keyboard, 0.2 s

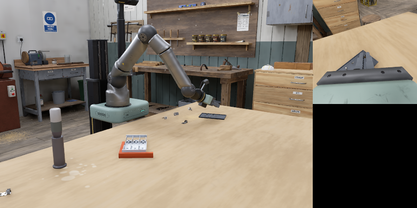R 344 353 1555, 78 47 41, 47 0 -88, 6. Base. Camera 430, 0 22 98, 100 0 0

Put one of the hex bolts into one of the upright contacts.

> x1 B 0 -44 0.0
